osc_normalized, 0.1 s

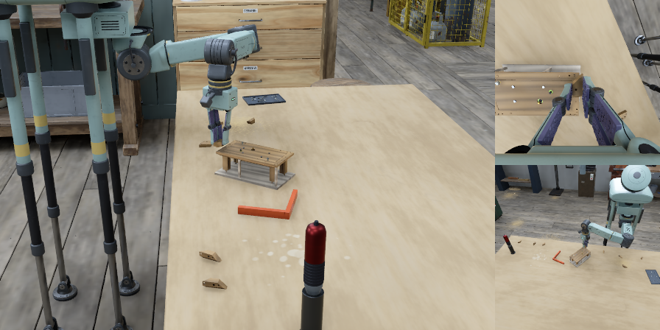R 488 -376 107, 0 0 -100, -82 57 0, 17. Base. Camera 429 -2030 760, 7 91 -41, 100 -8 0

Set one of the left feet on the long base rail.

[-0.002, -0.003, -0.015, 0.013, 0.002, -0.013, 0.99, 0.000, 0.000, 0.000]
